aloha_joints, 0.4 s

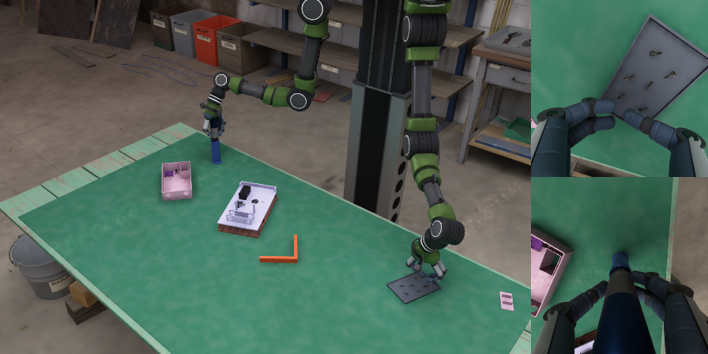R joints 64 1 99 36 -82 117, 323 -571 146, 0 0 -100, -100 0 0, 26, tips 0 -21 144, 12 22 146, -12 22 146. L joints 45 18 61 20 -103 53, 401 518 38, -13 15 -98, 8 -98 -16, 8, tips 0 13 129, 12 -13 130, -12 -12 130. Torso joints 735. Base. Camera 1633 964 1231, -61 -57 -55, -68 73 -1
[0.777, 0.306, 1.073, 0.357, -1.794, 0.933, 0.07, 0.000, 0.013, 0.129, 0.012, -0.013, 0.130, -0.012, -0.012, 0.130, 1.120, 0.023, 1.734, 0.627, -1.437, 2.038, 0.21, 0.000, -0.021, 0.144, 0.012, 0.022, 0.146, -0.012, 0.022, 0.146, 0.735, 0.000, 0.000, 0.000]

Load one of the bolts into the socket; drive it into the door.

[0.827, 0.350, 0.907, 0.391, -1.704, 0.829, 0.07, 0.000, 0.014, 0.129, 0.012, -0.013, 0.130, -0.012, -0.012, 0.130, 1.120, 0.023, 1.735, 0.628, -1.437, 2.038, 0.09, 0.000, -0.004, 0.137, 0.012, 0.005, 0.140, -0.012, 0.006, 0.141, 0.735, 0.000, 0.000, 0.000]
